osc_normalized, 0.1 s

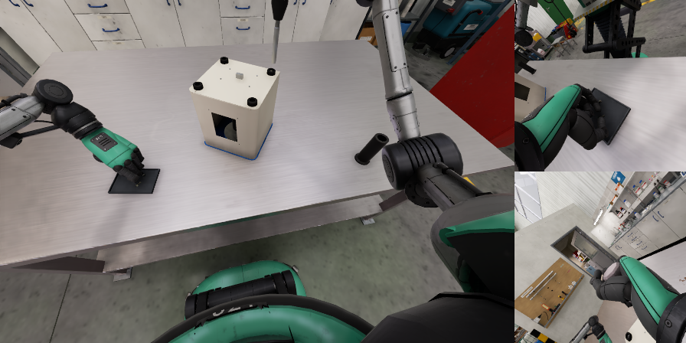R 612 -106 420, -17 98 6, 98 16 12, 0, tips 36 65 102, 20 36 71, 5 35 71, -9 31 69, -21 28 67. L 478 260 9, -7 6 -100, 64 77 0, 4, tips 17 -33 106, 18 -61 108, 6 -43 74, -10 -41 66, -21 -39 59. Base. Camera 168 -18 442, 51 -15 -85, -22 -98 5

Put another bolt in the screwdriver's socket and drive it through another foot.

[0.000, 0.000, 0.006, 0.000, 0.000, 0.000, 1.00, 0.000, 0.000, 0.000, 0.000, 0.000, 0.000, 0.000, 0.000, 0.000, 0.000, 0.000, 0.000, 0.000, 0.000, 0.000, 0.000, 0.000, 0.006, 0.000, 0.001, 0.014, 0.93, 0.000, 0.000, 0.000, 0.000, 0.000, 0.000, 0.000, 0.000, 0.000, 0.000, 0.000, 0.000, 0.000, 0.000, 0.000, 0.000, 0.000, 0.000]
